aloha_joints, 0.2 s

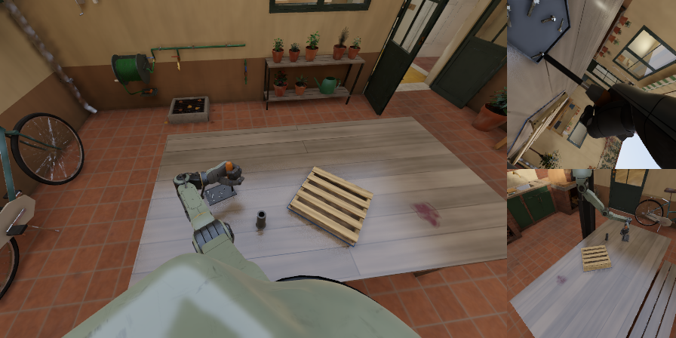R joints -83 38 41 -84 -103 11, 381 479 159, 53 -85 -4, 85 53 -3, 0, tips 44 75 123, 27 48 79, 7 48 78, -13 45 71. Torso joints 629. Base. Head 50 50. Camera 80 60 845, 41 49 -77, 76 -64 0
[-1.448, 0.669, 0.722, -1.470, -1.794, 0.196, 0.00, 0.044, 0.075, 0.123, 0.027, 0.048, 0.079, 0.007, 0.048, 0.078, -0.013, 0.045, 0.071, 0.629, 0.000, 0.000, 0.000, 0.871, 0.872]

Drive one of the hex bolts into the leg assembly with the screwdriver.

[-1.448, 0.670, 0.717, -1.464, -1.792, 0.206, 0.00, 0.043, 0.078, 0.122, 0.027, 0.055, 0.070, 0.007, 0.056, 0.071, -0.014, 0.053, 0.066, 0.629, 0.000, 0.000, 0.000, 0.868, 0.873]
